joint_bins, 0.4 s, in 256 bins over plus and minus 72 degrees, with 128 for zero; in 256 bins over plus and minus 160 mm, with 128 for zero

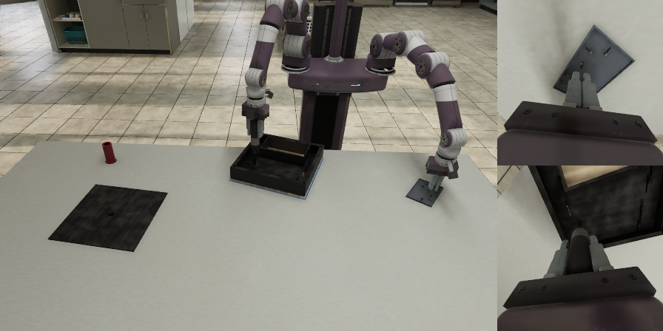R joints 25 19 47 81 1 33 -1, 413 -353 186, 1 0 -100, 42 91 0, 35. L joints 16 71 19 50 -4 46 154, 532 332 44, -10 2 -99, -23 -97 0, 6. Torso joints 771. Base. Camera 1650 -311 877, -82 -4 -56, -6 100 0

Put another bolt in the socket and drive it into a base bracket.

128 129 128 127 128 127 128 68 128 136 126 122 128 129 127 22 128 128 128 128
